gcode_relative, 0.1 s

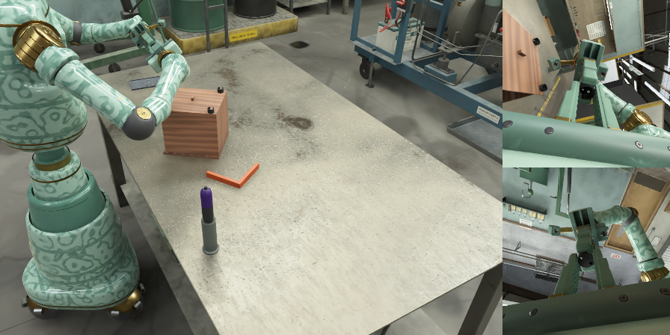R 424 -9 1103, 0 100 0, -87 0 -50, 21. L 424 8 1102, 0 -100 0, -49 0 87, 21. Base. Camera 7 -1523 1711, 37 71 -59, 88 -47 -1

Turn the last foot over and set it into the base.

T1 G91 G1 X0.0 Y0.0 Z0.0 A0.0 B0.0 C0.0 S34.4
T2 G91 G1 X0.0 Y0.0 Z0.0 A0.0 B0.0 C0.0 S0.1
